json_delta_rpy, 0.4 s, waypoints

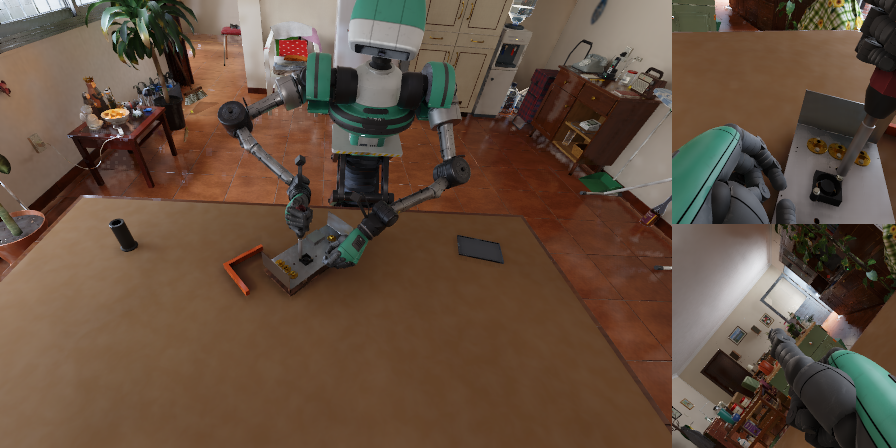R 583 -182 992, 69 72 8, 71 -70 12, 0, tips 65 95 80, 21 34 65, 5 32 57, -11 29 52, -27 35 66. L 544 -157 816, -18 -69 -71, -97 25 0, 1, tips 18 -35 106, 18 -59 108, 6 -43 74, -10 -41 66, -22 -39 60. Base. Camera 1157 -175 1515, -74 5 -68, 1 100 7

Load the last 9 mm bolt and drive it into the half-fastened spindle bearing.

{"right": {"position": {"x": -0.1, "y": 0.7, "z": -4.2}, "rotation": {"roll": -0.2, "pitch": 0.1, "yaw": 0.0}, "thumb": {"thumb_x": -1.1, "thumb_y": 0.6, "thumb_z": 0.0}, "index": {"index_x": 0.1, "index_y": 1.4, "index_z": -3.3}, "middle": {"middle_x": -0.1, "middle_y": 3.3, "middle_z": -0.5}, "ring": {"ring_x": -0.5, "ring_y": 2.0, "ring_z": -1.9}, "little": {"little_x": 0.0, "little_y": 1.9, "little_z": -3.1}}, "left": {"position": {"x": -0.2, "y": 0.0, "z": 0.2}, "thumb": {"thumb_x": -0.2, "thumb_y": -0.2, "thumb_z": 0.0}, "index": {"index_x": 0.0, "index_y": 0.4, "index_z": -0.4}, "middle": {"middle_x": 0.1, "middle_y": 0.0, "middle_z": -0.4}, "ring": {"ring_x": 0.0, "ring_y": 0.0, "ring_z": 0.1}, "little": {"little_x": 0.1, "little_y": -0.5, "little_z": -0.4}}, "base": {"forward": -0.1, "left": 0.0, "turn_left": 0.0}}
